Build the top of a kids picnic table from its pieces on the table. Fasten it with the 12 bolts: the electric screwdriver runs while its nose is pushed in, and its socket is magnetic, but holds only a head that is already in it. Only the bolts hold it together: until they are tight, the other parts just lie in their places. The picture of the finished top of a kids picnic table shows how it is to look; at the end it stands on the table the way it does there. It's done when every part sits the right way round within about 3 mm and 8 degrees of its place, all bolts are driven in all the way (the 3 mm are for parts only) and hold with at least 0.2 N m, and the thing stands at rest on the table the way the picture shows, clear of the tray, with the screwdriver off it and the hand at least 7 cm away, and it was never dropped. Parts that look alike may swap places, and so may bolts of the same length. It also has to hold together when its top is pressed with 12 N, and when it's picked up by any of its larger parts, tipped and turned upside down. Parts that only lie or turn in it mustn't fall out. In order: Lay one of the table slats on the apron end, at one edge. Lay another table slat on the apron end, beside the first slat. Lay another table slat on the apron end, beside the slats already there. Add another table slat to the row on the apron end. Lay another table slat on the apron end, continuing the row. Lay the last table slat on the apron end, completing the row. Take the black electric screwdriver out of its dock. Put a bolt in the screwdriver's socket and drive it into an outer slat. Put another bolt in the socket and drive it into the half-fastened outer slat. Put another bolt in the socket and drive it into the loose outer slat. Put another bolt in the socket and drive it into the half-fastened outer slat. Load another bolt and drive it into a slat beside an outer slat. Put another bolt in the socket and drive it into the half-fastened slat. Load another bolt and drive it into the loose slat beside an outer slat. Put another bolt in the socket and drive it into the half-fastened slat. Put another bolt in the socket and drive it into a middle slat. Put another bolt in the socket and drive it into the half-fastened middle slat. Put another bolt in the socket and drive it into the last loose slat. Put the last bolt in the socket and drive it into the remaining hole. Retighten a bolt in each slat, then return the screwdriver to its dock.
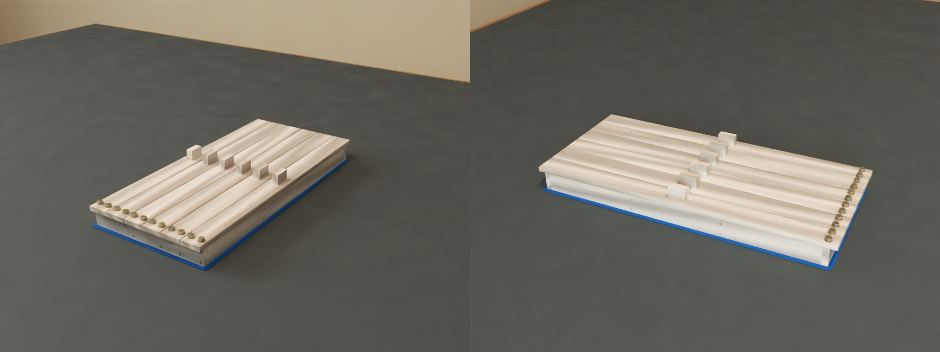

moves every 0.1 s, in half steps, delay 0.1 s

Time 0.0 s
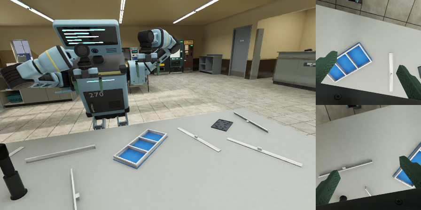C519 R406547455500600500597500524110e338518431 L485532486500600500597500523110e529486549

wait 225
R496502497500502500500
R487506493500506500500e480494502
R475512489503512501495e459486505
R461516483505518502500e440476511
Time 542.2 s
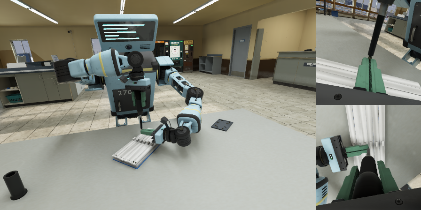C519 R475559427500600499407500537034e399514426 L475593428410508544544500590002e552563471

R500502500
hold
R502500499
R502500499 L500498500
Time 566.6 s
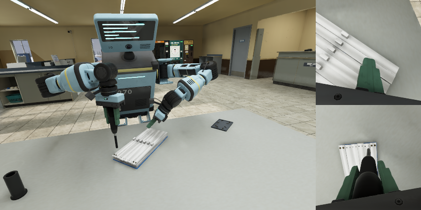C519 R449568401500600498407500537034e377529425 L483598448435576505509501600000e577526485

L556504510500464491500e529470548
L556504510501464490514e532494553
L556504510504464491506e535508558
Re500496500 L557504512504464491504e535520563
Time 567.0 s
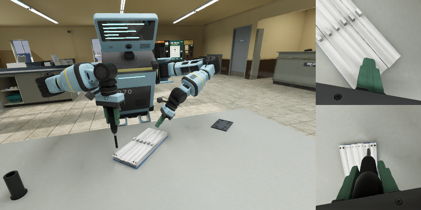C519 R449568401500600498407500537034e377529425 L495599450441580488482501598003e584520496

L557500512502464492500e534524564
R500496500 L557502512502464492500e528524562
L558508513504464491500e523528561
Re500498500 L559502511504464491500
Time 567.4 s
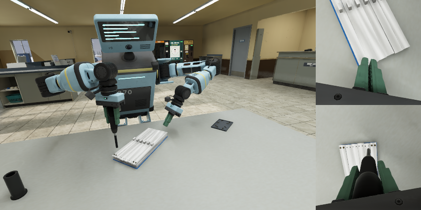C519 R449569401499600498407500537034e377529425 L508600453451584476456501590004e591525510

L557502512507464492500e514512554
Re499494503 L555502512507464492500
L558506513508464493500e510512550
L557500512506466494504
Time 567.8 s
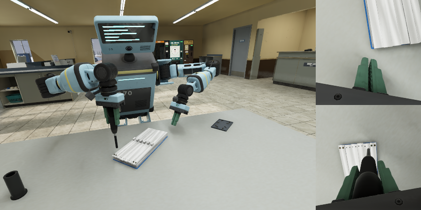C519 R448569402499600499407500537034e377530425 L520601456465588468434501575004e595527522

L560508517508464493500
L558500513506464494500
L559502515507464496500
L559502515509464495503
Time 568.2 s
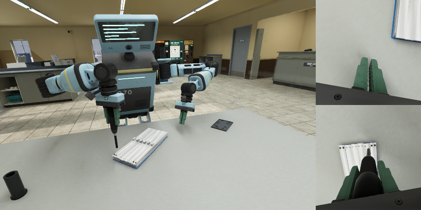C519 R449568401500600498407500537034e377529425 L533601459477590464416501555005e596530533

L556502514509464495500
L556502514509464495500
L557504516510464497500
L557504516508464498503
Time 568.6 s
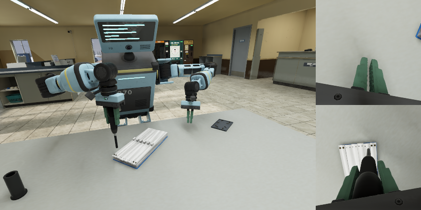C519 R448568401500600498407500537034e377529425 L545601462490593465405501530006e596532541

L557504516508464498500
L555502517508464498500
L555504517509464500500
L555504517509464500500
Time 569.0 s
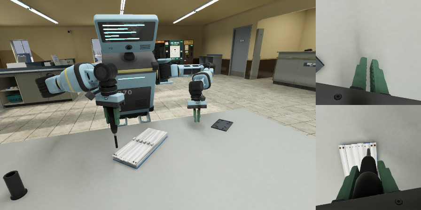C519 R448568401500600498407500537034e377529425 L558602465500595470400501503008e596534548

L554502518510466501500
L555500517510464501500
L555502517510464501500
L554502518508464502500
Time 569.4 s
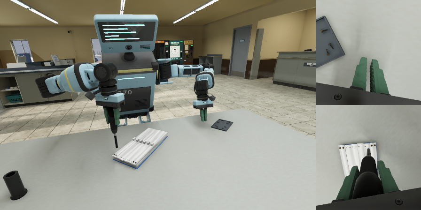C519 R448568401500600498407500537034e377529425 L570603469506597478403500476008e595534552

L552502519508464502500
L552502519508464502505
L553502516507464505500
L553502516507464505500
